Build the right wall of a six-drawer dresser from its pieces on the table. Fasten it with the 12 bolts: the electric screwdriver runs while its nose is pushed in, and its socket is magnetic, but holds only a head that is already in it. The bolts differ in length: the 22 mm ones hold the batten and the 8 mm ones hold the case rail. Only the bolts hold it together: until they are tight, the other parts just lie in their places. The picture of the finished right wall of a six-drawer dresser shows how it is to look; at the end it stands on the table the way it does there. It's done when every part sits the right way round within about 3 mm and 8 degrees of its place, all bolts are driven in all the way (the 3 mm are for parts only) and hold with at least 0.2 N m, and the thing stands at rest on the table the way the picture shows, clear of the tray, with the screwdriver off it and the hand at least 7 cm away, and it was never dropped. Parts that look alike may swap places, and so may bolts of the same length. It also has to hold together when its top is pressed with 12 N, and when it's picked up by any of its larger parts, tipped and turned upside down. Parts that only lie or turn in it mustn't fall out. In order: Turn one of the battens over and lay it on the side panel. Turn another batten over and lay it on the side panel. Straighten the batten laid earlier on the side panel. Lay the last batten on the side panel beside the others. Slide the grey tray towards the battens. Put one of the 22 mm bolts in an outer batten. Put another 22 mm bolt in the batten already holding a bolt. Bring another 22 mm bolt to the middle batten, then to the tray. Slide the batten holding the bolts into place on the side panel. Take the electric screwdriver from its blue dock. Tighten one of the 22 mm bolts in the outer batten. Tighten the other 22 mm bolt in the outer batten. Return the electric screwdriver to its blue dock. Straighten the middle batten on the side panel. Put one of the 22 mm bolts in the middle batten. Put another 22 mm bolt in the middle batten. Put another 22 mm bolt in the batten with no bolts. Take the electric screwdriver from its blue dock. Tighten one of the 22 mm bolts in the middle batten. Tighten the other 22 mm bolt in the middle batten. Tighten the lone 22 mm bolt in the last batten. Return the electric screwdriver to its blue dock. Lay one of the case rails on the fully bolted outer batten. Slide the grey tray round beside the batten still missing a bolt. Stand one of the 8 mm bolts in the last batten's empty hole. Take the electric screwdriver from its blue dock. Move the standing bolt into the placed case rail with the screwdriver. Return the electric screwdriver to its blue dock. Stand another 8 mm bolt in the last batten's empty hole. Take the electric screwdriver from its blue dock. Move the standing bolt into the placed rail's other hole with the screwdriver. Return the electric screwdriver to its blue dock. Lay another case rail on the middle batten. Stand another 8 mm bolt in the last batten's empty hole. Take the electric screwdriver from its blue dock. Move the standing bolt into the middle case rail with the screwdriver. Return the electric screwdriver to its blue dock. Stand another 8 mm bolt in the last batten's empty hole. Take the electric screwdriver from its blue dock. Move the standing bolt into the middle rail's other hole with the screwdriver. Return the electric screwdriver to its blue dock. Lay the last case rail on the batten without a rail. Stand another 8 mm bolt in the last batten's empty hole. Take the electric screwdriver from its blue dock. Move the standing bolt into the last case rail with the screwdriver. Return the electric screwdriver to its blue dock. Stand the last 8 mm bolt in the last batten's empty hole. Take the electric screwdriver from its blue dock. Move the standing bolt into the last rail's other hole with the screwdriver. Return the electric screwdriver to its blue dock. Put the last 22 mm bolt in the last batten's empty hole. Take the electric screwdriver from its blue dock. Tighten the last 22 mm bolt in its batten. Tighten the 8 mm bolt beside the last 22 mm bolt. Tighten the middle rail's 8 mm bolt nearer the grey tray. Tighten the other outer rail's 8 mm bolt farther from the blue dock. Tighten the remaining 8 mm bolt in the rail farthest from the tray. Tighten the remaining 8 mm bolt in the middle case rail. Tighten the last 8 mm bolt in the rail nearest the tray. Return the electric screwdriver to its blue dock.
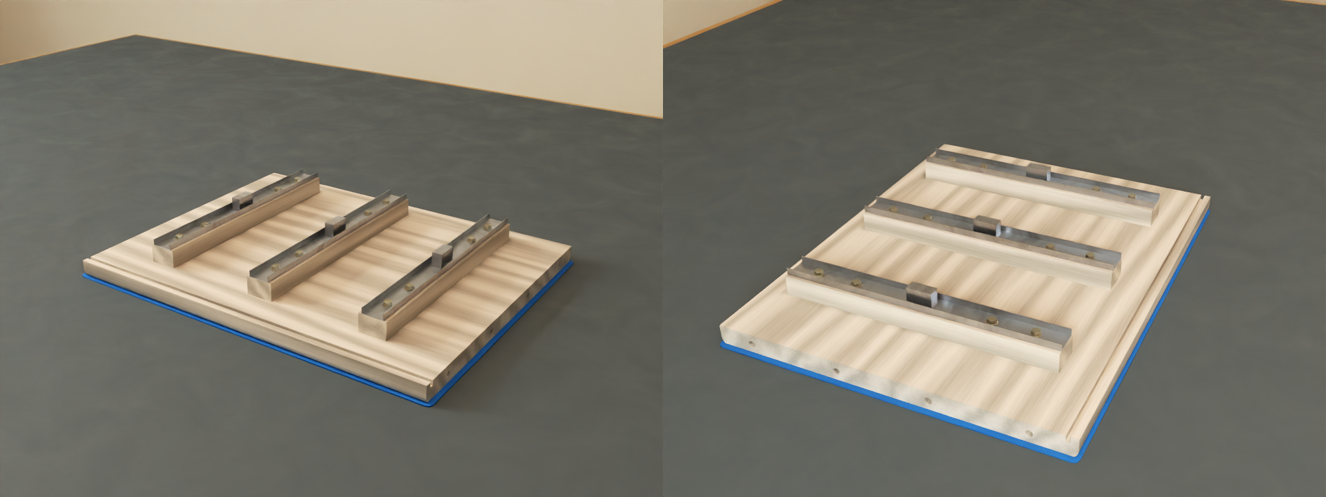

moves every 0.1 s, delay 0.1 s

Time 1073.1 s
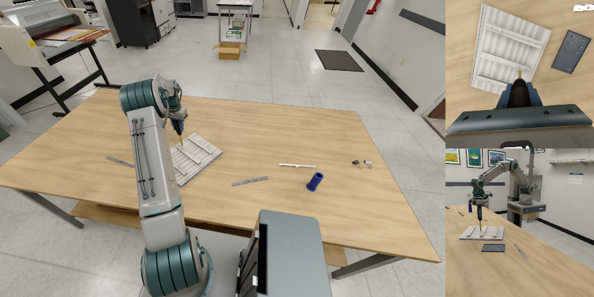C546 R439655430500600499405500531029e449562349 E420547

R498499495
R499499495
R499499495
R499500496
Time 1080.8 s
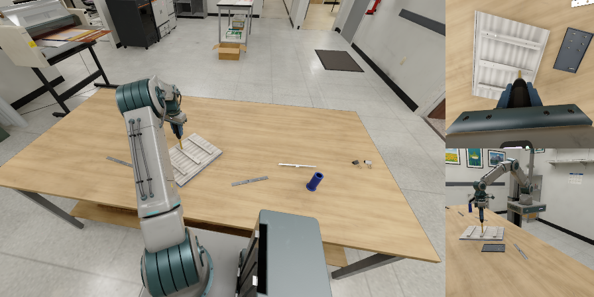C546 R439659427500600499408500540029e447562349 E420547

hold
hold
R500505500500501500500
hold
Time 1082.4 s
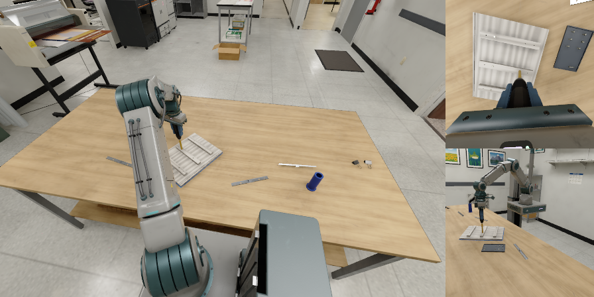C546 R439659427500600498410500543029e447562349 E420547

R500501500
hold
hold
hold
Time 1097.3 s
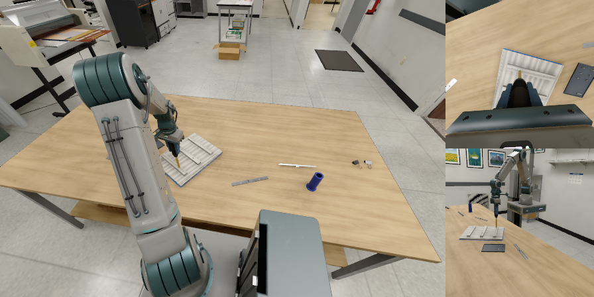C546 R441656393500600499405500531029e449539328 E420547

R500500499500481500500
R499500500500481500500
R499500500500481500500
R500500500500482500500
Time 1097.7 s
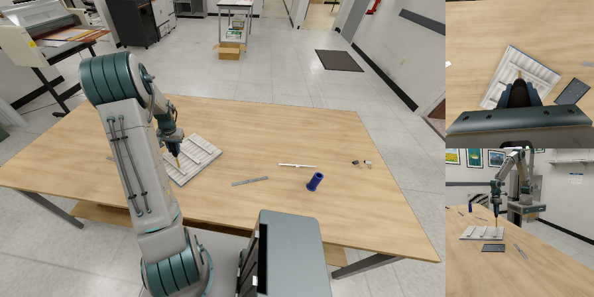C546 R441656393500600499400500508029e451539328 E420547

R501500499500482500500
R500500501500482500500
R499500501500482500500
R500500500500482500500
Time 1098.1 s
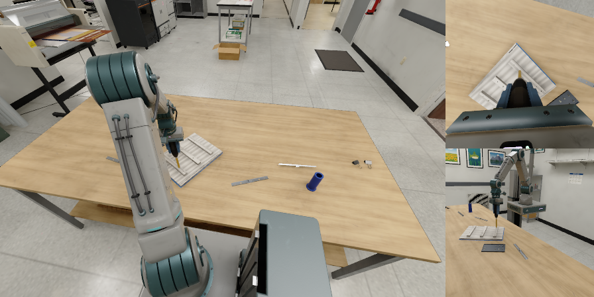C546 R441656393500600499402500480029e454539329 E420547

R501500499500481500500
R500500500500481500500
R499500500500482500500
R499500500500482500500
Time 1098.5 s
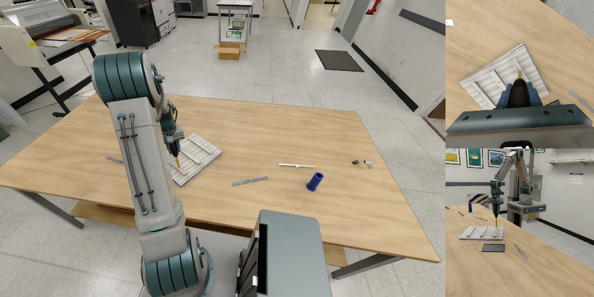C546 R441656393500600499411500455029e456539329 E420547

R499500499500485500500
R500500500500492500500
hold
hold
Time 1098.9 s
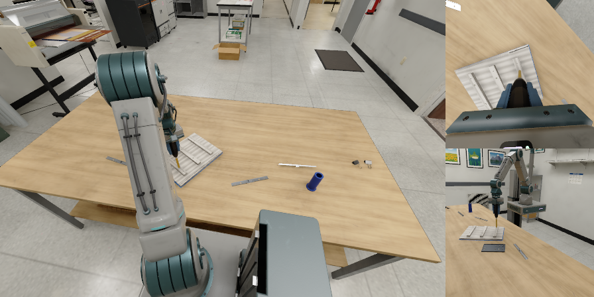C546 R441656393501600499418500443029e457539329 E420547

hold
Re493500498
hold
hold
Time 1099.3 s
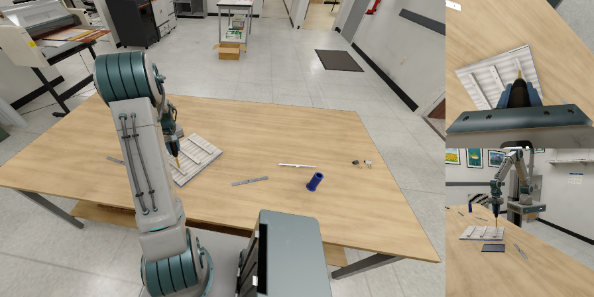C546 R440656393501600499418500443029e455539329 E420547

hold
hold
hold
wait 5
R500500499500502500500
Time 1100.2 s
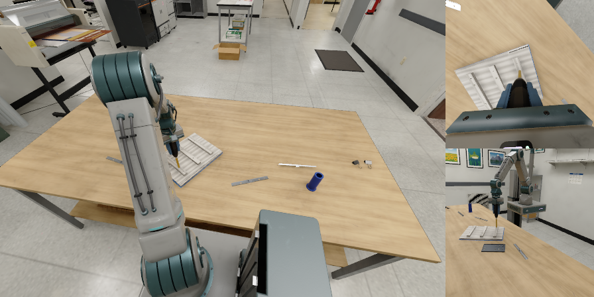C546 R440656393500600499418500443029e455539329 E420547

R500500499500508500500
R500499499500515500500
R500500501500518500500
R501500501500519500500
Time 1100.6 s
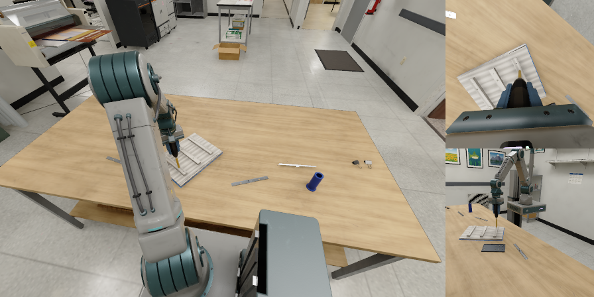C546 R440656393500600499411500455029e454539329 E420547

R500500500500518500500
R499500499500518500500
R500500500500518500500
R501500501500519500500
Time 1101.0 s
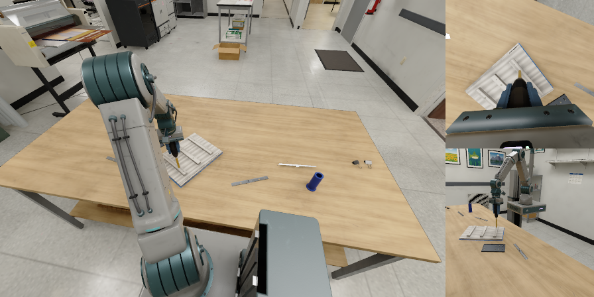C546 R441656393500600499402500483029e451539328 E420547

R501500500500519500500
R500500499500518500500
R501499499500518500500
R502500500500518500500
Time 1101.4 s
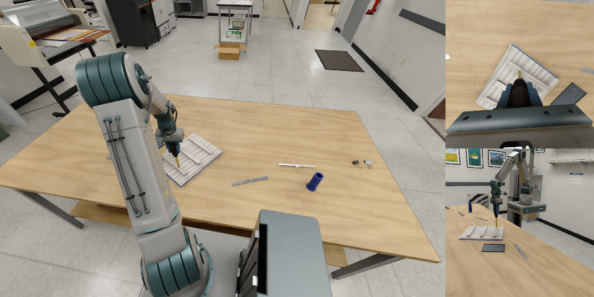C546 R441656393500600499400500505029e450539328 E420547

R500500500500519500500
R499499499500519500500
R499499500500518499500
R500499500500516500500
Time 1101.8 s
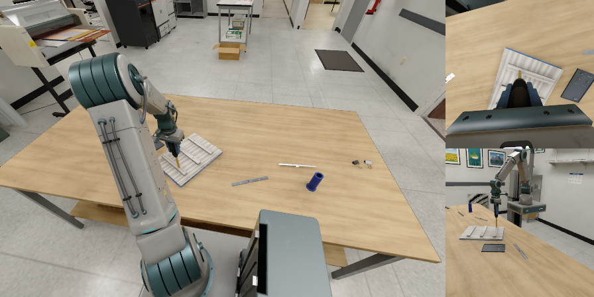C546 R441656393500600499405500532029e447539327 E420547

R501500500500510500500
R501500500
hold
hold
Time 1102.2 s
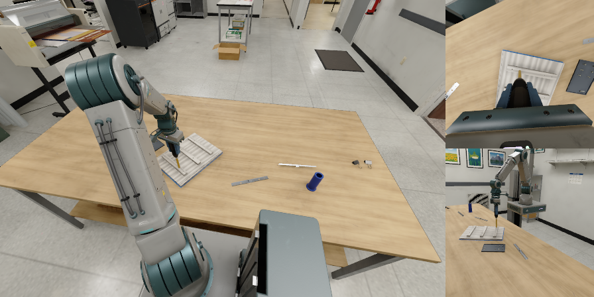C546 R441657393500600499410501543029e446540327 E420547

Re494501498
hold
hold
hold
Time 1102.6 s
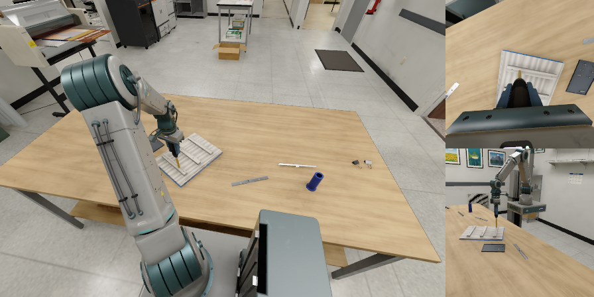C546 R441656393500600499410501543029e444540326 E420547

hold
hold
hold
hold
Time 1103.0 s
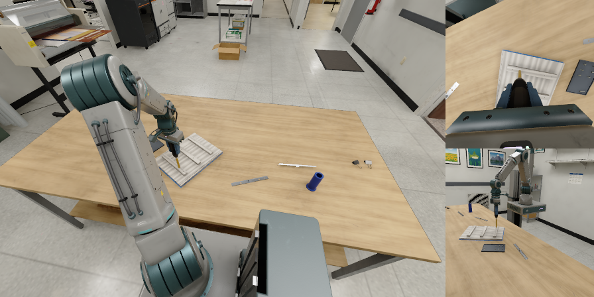C546 R441657393500600499410501543029e444540326 E420547

hold
hold
hold
hold
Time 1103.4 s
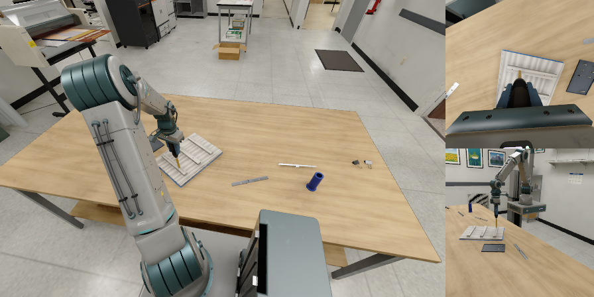C546 R441657393500600498410501543029e444540326 E420547

R500501500
R500504500
R500506500
R500506500501501500500
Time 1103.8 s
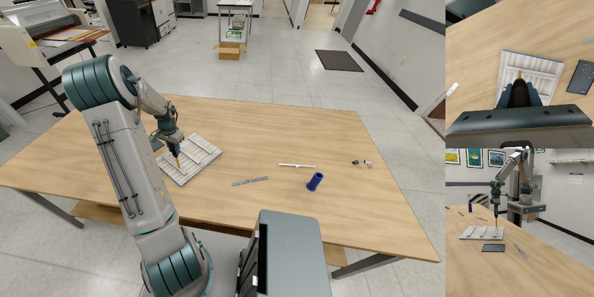C546 R441657393500600499410500543029e444540327 E420547

hold
hold
hold
R500504500500501500500
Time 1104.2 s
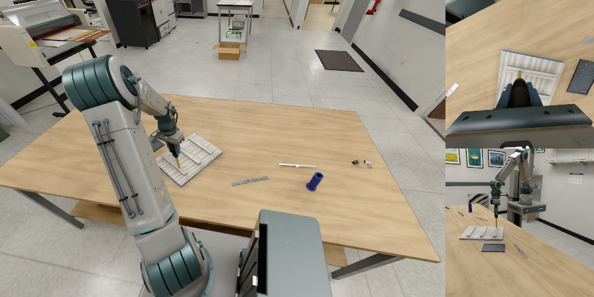C546 R441658393500600499410500543029e444541327 E420547

hold
hold
hold
R500504500501501499500
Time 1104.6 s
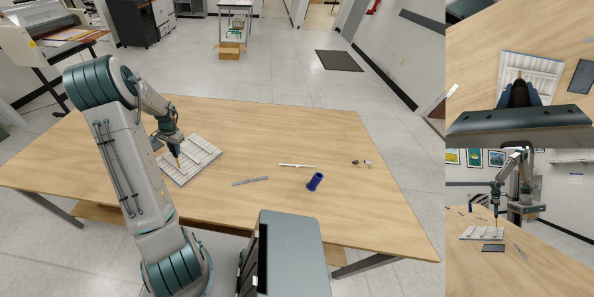C546 R441658393499600499410500544029e444541327 E420547

hold
hold
R501503500500501500500
R501504500
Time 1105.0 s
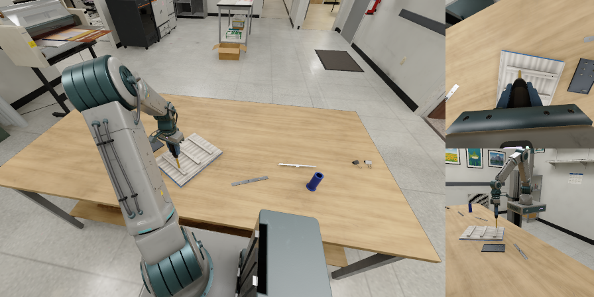C546 R441658393500600499411500545029e444541327 E420547

hold
hold
hold
R500504500501501499500
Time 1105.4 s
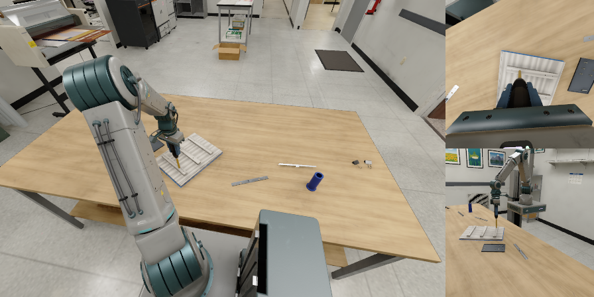C546 R441658393499600499411500546029e444541328 E420547

hold
hold
R501504500500501500500
hold
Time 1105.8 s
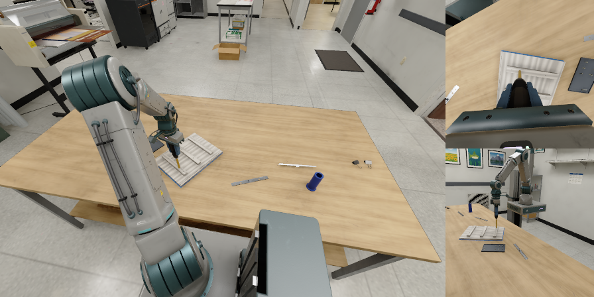C546 R441658393500600499411500546029e443541327 E420547

hold
hold
R500504500500501499500
hold
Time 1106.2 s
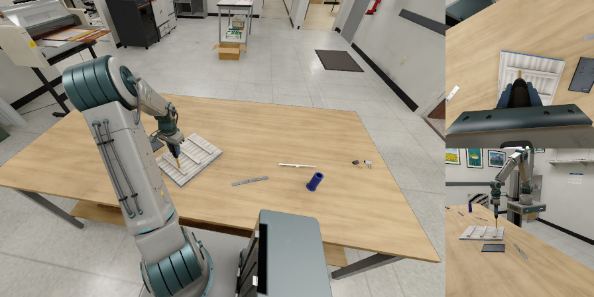C546 R441658393500600499412500547029e444541328 E420547

hold
R501504500501501500500
hold
R500504500
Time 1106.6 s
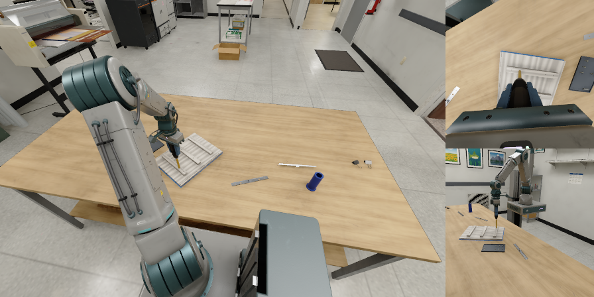C546 R441658393500600499412500548029e443541328 E420547

R500504500
R500504500500501499500
hold
R501504500500501500500
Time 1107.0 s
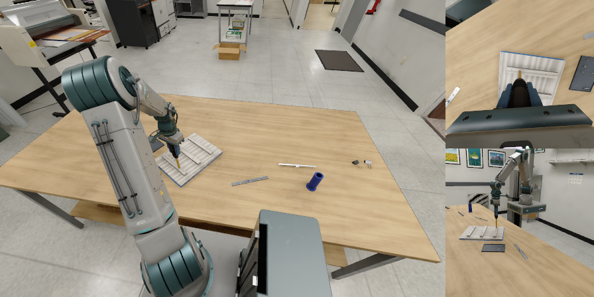C546 R441658393500600498413501549029e443541328 E420547

hold
R501504500501501500500
R500504500
R500504500
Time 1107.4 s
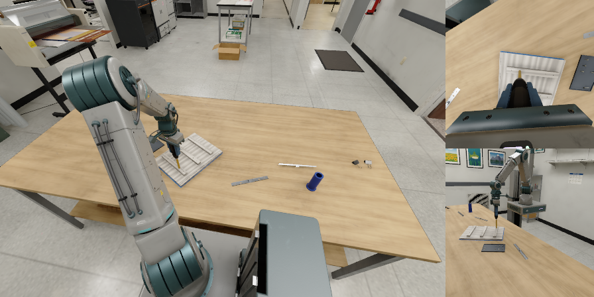C546 R441659393500600499413500550029e443541328 E420547

hold
R500504500500501500500
hold
hold
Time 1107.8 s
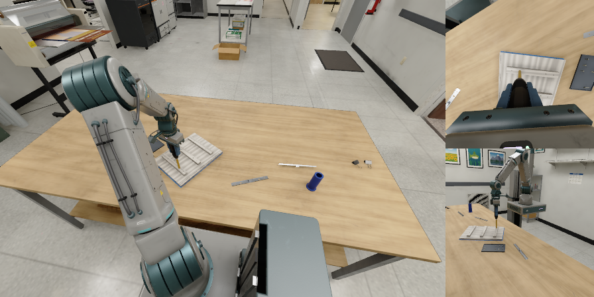C546 R441659393500600498414500551029e443541328 E420547

R500505500
R500504500501501500500
R500504500
hold
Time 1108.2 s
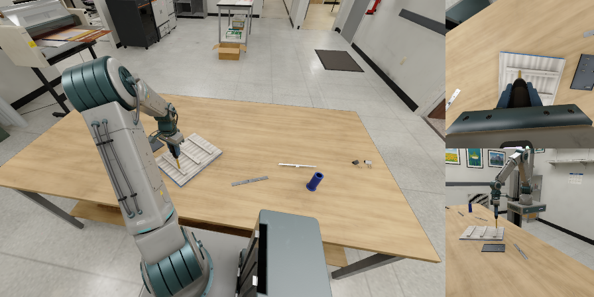C546 R441659393500600499414500551029e443541328 E420547

R500504500500501500500
R500505500
hold
R500504500
